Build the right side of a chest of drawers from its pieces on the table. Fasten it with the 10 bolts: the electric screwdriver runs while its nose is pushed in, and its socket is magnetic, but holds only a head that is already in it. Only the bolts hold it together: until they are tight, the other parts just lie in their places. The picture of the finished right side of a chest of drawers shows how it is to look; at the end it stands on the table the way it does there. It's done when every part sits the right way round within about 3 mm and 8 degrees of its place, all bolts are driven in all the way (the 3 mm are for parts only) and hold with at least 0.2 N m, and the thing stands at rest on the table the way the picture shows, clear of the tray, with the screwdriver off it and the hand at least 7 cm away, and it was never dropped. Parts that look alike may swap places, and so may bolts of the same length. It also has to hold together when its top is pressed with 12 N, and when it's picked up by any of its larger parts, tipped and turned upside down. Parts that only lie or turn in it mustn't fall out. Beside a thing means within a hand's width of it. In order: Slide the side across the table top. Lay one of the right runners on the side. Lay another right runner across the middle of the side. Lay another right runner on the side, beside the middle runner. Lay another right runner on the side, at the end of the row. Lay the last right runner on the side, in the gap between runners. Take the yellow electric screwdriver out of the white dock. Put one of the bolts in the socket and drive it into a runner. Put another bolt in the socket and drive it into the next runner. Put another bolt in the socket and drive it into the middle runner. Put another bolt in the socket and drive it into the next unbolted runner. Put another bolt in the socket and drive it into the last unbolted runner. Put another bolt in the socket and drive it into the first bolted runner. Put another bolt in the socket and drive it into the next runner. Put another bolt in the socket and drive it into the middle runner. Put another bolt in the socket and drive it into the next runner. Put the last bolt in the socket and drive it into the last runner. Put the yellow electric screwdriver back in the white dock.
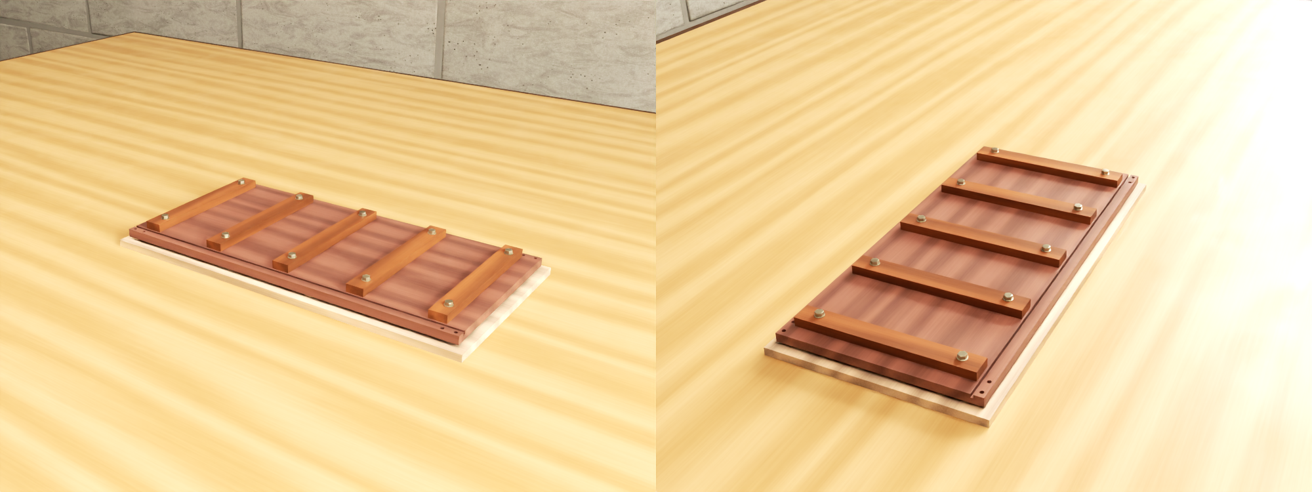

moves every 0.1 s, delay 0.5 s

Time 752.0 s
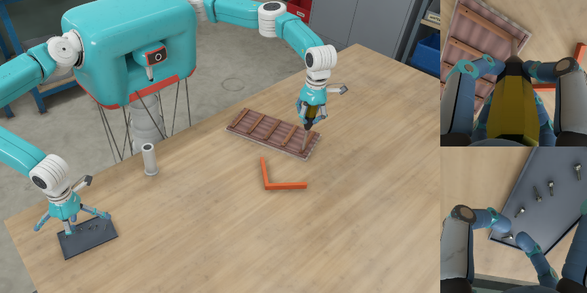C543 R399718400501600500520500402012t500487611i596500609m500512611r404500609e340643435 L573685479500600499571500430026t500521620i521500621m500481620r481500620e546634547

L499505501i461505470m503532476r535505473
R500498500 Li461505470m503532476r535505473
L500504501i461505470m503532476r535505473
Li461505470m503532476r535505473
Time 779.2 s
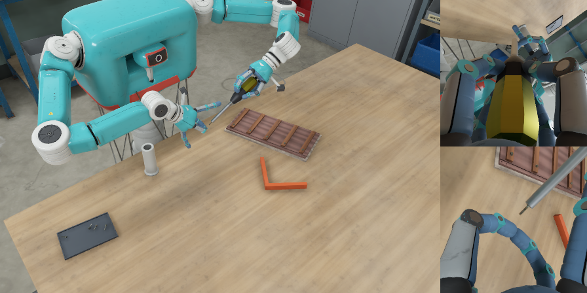C543 R489697484563568538551500414000t500495610i590500614m500504609r414500616e392666429 L519677503430558459556510418027t500521620i521500621m500482620r481500620e562650597

R469486473503508511500i502500498 L500493513507499491500i461504469m502533475r535505472
R465493469503510512500 L499493513507499490500i461504469m502533475r535505473
R464497467503511512500i502500498 L499493514507499489500i461504469m502533475r535505473
R463499467502511513500i502500498r499500500 L500493514508499489500i461504469m502533475r535505473
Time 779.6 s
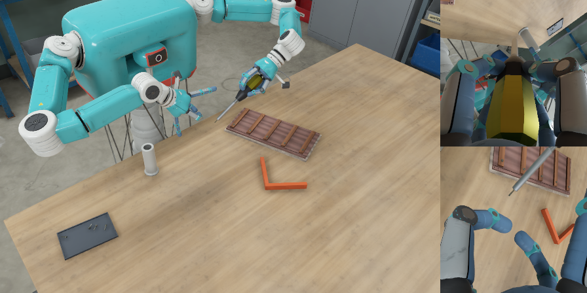C543 R484680480562570536549502413010t500488611i593500612m500511611r407500611e389654426 L524677507431560459557510418027t500521620i521500621m500482620r481500620e562648601

R463499467502511513500r500500501 L500493513508498490500i461504469m502533475r535505472
R462498466502512512500i503500497r500500501e465482507 L500493513507498490500i461504469m502533475r535505472
R461497466502512512500 L500493513507499489500i461504469m502533475r535505473
R460497466501512512500 L499493514507499489500i461504469m502533475r535505473
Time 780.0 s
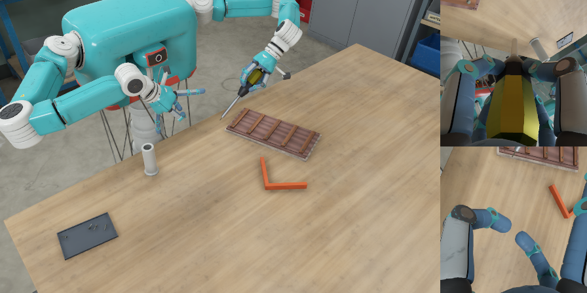C543 R472674469555577533537512408011t500487611i591500613m500512611r405500609e377646425 L525676512440572465559510420027t500521620i521500621m500482620r481500620e562642603

R462499465500513512500r499500499 L499493514507498490500i461504469m502533475r535505473
R464501466500513511500 L499493513508498490500i461504469m502533475r535505473
R465504468500512511500 L500493513508498489500i461504469m502533475r535505472
R465510469500512510500 L499493513507499489500i461504469m502533475r535505472
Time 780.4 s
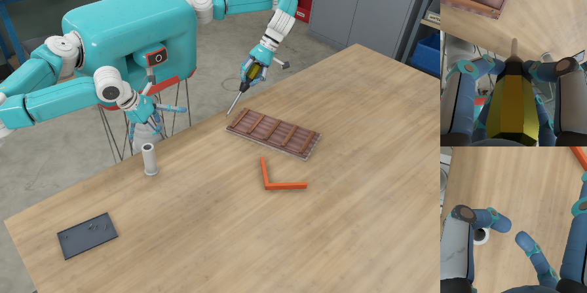C543 R456674454546585527518521404011t500487611i590500614m500512611r403500608e361640427 L525674518453584472563509423027t500521620i521500621m500482620r481500620e561635604

R466515470499512509500 L499493514507498489500i461504469m502533475r535505473
R467521471499512509500 L499494515507498489500i461504469m502533475r535505473
R468525473498511509500 L498494514507498490500i461504469m502533475r535505473
R469528473498511509500 L499494513506499490500i461504469m502533475r535505473
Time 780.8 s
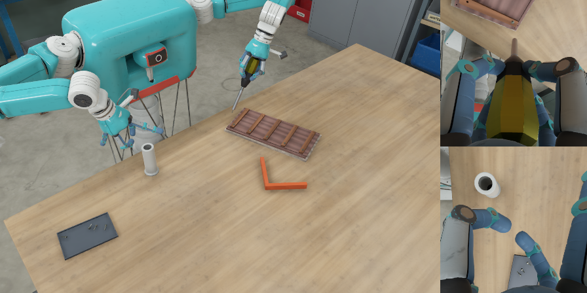C543 R439674439535591520496523403012t500487611i590500614m500512611r405500610e349634432 L526673523467593480566508426027t500521620i521500621m500482620r481500620e561630604

R470529473498512508500 L499494511506499490500i461504469m502533474r535505472
R469528473498512508500 L499497509505499492500i461504469m502533474r535505472
R467526474497512508500e493498504 L499500507503499495500i461504469m502533475r535505473
R468525474497512507500 L499503505i461504469m502533475r535505473
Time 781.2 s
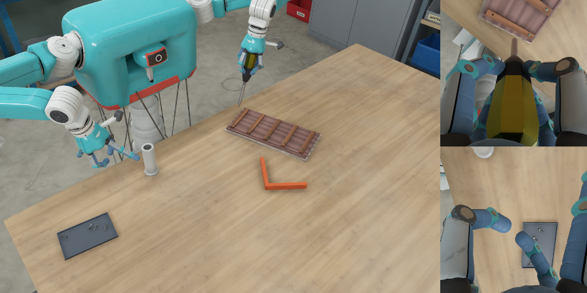C543 R426680427526595515478521405012t500487611i590500614m500512611r405500610e341632436 L526671529482598489569505428027t500521620i521500621m500482620r481500620e560626602

R468525473496512507500 L499506502501500499500i461504469m502533475r535505472
R470527474497511507500 L499508501i461504469m502533474r535505472
R474527476497510506500 L500507500i461504469m502533474r535505472
R479525482497508505500 L500506501i461504469m502533475r535505473
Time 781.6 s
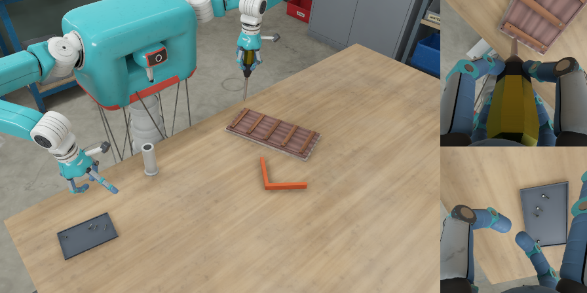C543 R412693415516598510459516410012t500487611i590500614m500512611r405500610e337633438 L526670534496600497571501430027t500521620i521500621m500482620r481500620e560624600

R486522487497505503500 L499505501i461504469m502533475r535505473
R492517492 L499503500i461504469m502533474r535505472
R497510497499501501500 L499501500i461504469m502533474r535505472
R499504500 Li461504469m502533474r535505472
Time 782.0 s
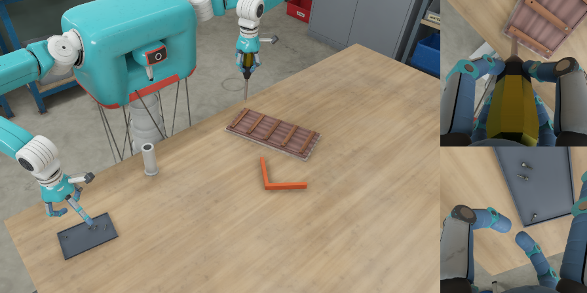C543 R397706402505600503441506419012t500487611i590500614m500512611r405500610e335634439 L526673535500600500571500430027t500521620i521500621m500482620r481500620e560624599

R499500501500500500500 Li461504469m502533475r535505473
Li461504469m502533475r535505473
Li461504469m502533474r535505472
Li461504469m502533474r535505472
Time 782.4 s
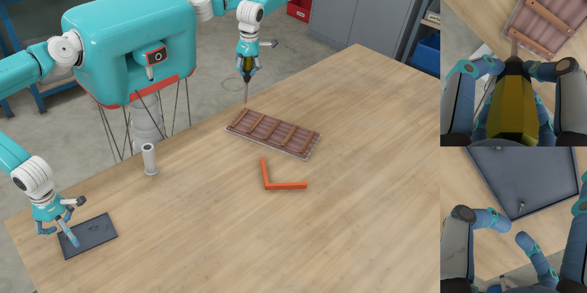C543 R390716396500600500435500424012t500487611i590500614m500512611r405500610e336638438 L526677535500600500571500430027t500521620i521500621m500482620r481500620e561625599

Li461504469m502533474r535505472
Li461504469m502533475r535505473
Li461504469m502533475r535505473
Li461504469m502533474r535505472
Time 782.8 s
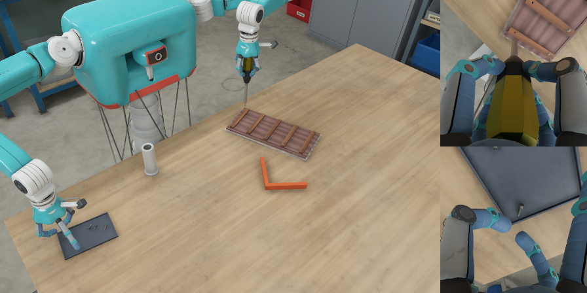C543 R390718396500600500434500424012t500487611i590500614m500512611r405500610e336639437 L526677535500600500571500430027t500521620i521500621m500482620r481500620e561626599

Li461504469m502533474r535505472
Li461504469m502533474r535505472
Li461504469m502533475r535505473
Li461504469m502533475r535505473
Li461504469m502533474r535505472
Li461504469m502533474r535505472
Li461504469m502533474r535505472
Li461504469m502533475r535505473
Li461504469m502533475r535505473
Li461504469m502533474r535505472
Li461504469m502533474r535505472
Li461504469m502533474r535505472
Li461504469m502533475r535505473
L500498501i461504469m502533475r535505473
L502501501i461504469m502533474r535505472
L503504501i461504469m502533474r535505472
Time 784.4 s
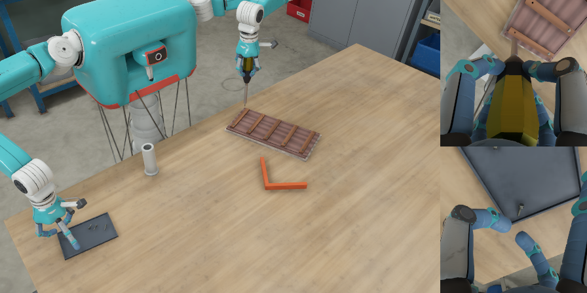C543 R390718396500600500434500424012t500487611i590500614m500512611r405500610e336639437 L526677535500600500571500430027t500521620i521500621m500482620r481500620e561626599

L504506501i461504469m502533475r535505472
L503506501i461504469m502533475r535505472
L501504501i461504469m502533474r535505472
Li461504469m502533474r535505472
L499498500i461504469m502533475r535505472
Li461504469m502533475r535505472
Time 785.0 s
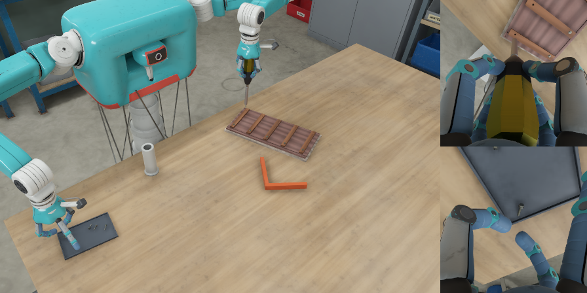C543 R390718396500600500434500424012t500487611i590500614m500512611r405500610e336639437 L527679535500600500571500430027t500521620i521500621m500482620r481500620e561626599

Li461504469m502533475r535505472
Li461504469m502533474r535505472
Li461504469m502533474r535505472
Li461504469m502533475r535505472
Li461504469m502533475r535505472
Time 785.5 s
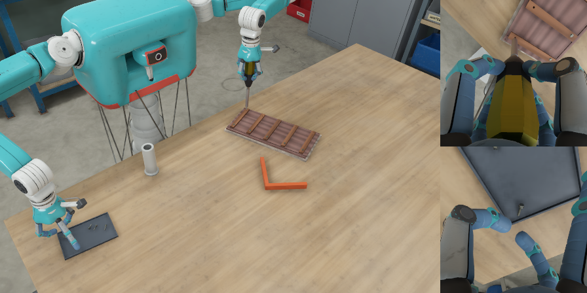C543 R390718396500600500434500424012t500487611i590500614m500512611r405500610e336639437 L528681535500600500571500430027t500521620i521500621m500482620r481500620e561628600

Li461504469m502533475r535505472
Li461504469m502533475r535505472
Li461504469m502533475r535505472
Li461504469m502533475r535505472
Li461504469m502533475r535505472
L500498501i461504469m502533475r535505472
L500499501i461504469m502533475r535505472
L500499501i461504469m502533475r535505472
L499499501t500476486i461504469m502533475r535505472
L499499501i461504469m502533475r535505472
L499500501i461504469m502533474r535505472
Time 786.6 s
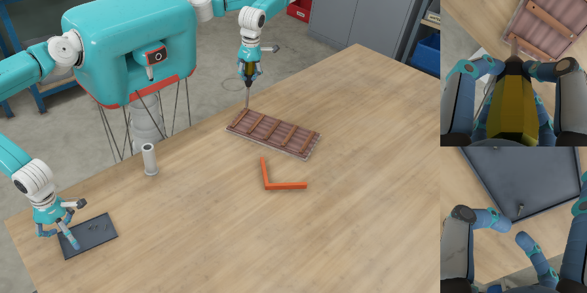C543 R390718396500600500434500424012t500487611i590500614m500512611r405500610e336639437 L528681535500600500571500430027t500521620i521500621m500482620r481500620e561628600

L500501501t500476485i461504469m502533475r535505472
L500498501i461504469m502533475r535505472
Li461504469m502533475r535505472
Li461504469m502533475r535505472
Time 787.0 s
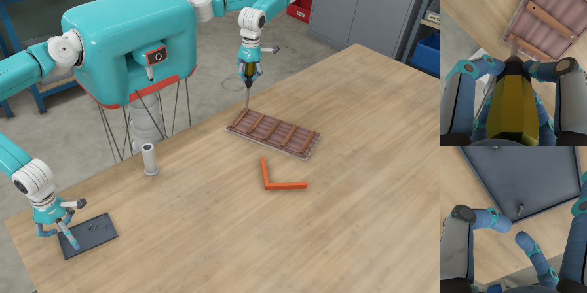C543 R390718396500600500434500424012t500487611i590500614m500512611r405500610e336639437 L528682535500600500571500430027t500521620i521500621m500482620r481500620e561628600

L499498500i461504469m502533475r535505472
Li461504469m502533475r535505472
Li461504469m502533475r535505472
Li461504469m502533475r535505472
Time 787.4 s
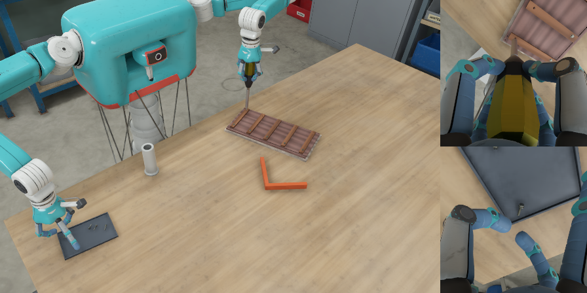C543 R390718396500600500434500424012t500487611i590500614m500512611r405500610e336639437 L528682535500600500571500430027t500521620i521500621m500482620r481500620e561628600

Li461504469m502533475r535505472
Li461505469m502533475r535505472
Li461505469m502533475r535505472
Li461505469m502533475r535505472
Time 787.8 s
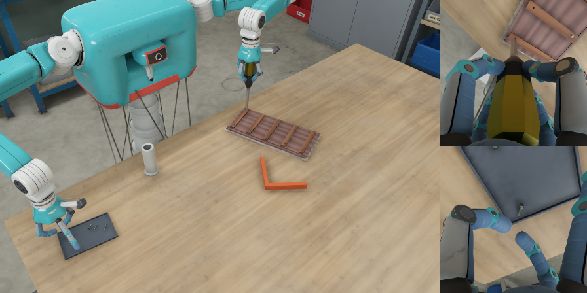C543 R390718396500600500434500424012t500487611i590500614m500512611r405500610e336639437 L528682535500600500571500430027t500521620i521500621m500482620r481500620e561628600

Li461505469m502533475r535505472
Li461505469m502533475r535505472
L499497501i461505469m502533475r535505472
Li461505469m502533475r535505472
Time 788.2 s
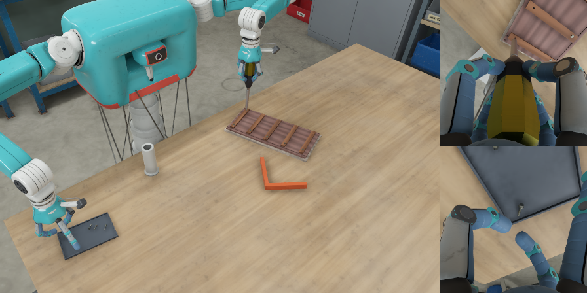C543 R390718396500600500434500424012t500487611i590500614m500512611r405500610e336639437 L528682535500600500571500430027t500521620i521500621m500482620r481500620e561628600

L500496500i461505469m502533475r535505472
Li461505469m502533475r535505472
L500496500i461505469m502533475r535505472
Li461505469m502533475r535505472
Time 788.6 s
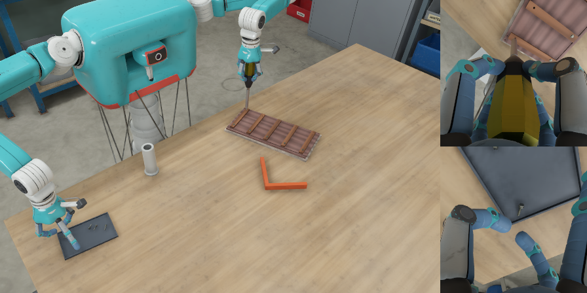C543 R390718396500600500434500424012t500487611i590500614m500512611r405500610e336639437 L528682535500600500571500430027t500521620i521500621m500482620r481500620e561628600

Li461505469m502533475r535505472
Li461505469m502533475r535505472
Li461505469m502533475r535505472
Li461505469m502533475r535505472
